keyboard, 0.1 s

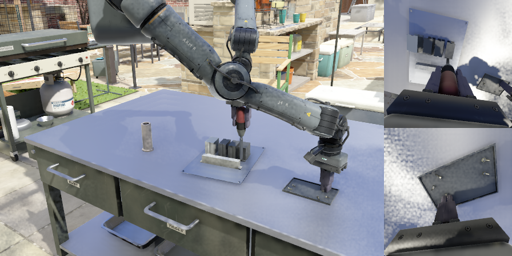R 401 585 984, 3 100 4, -69 0 73, 2. L 160 441 1188, 3 100 7, 90 0 -43, 34. Base. Camera 601, -1 36 93, 100 3 0

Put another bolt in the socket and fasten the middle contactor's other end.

R> r7 x2 L> x24
